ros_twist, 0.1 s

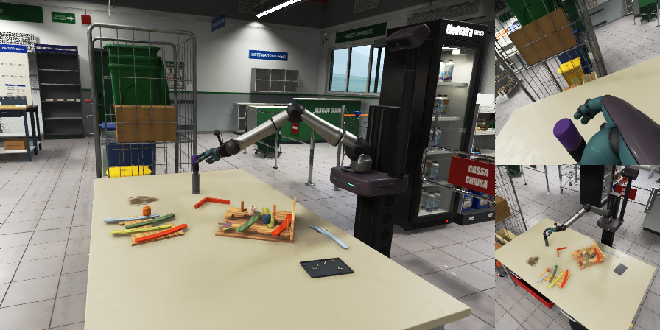R 723 -477 186, 80 -31 -51, -36 -93 -1, 70, tips 15 5 124, 23 89 125, 6 89 125, -10 41 66, -21 39 59. Base. Camera 1220 1292 573, -40 -89 -22, -92 40 3

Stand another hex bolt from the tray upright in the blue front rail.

twist: {linear: {x: -0.041, y: 0.013, z: 0.014}, angular: {x: 0.00, y: 0.00, z: 0.00}}
gripper: {position: 0.070}
thumb: {thumb_x: 0.000, thumb_y: 0.000, thumb_z: 0.000}
index: {index_x: 0.000, index_y: 0.000, index_z: 0.000}
middle: {middle_x: 0.000, middle_y: 0.000, middle_z: 0.000}
ring: {ring_x: 0.000, ring_y: 0.000, ring_z: 0.000}
little: {little_x: 0.000, little_y: 0.000, little_z: 0.000}
cmd_vel: {linear: {x: 0.000, y: 0.000}, angular: {z: 0.00}}
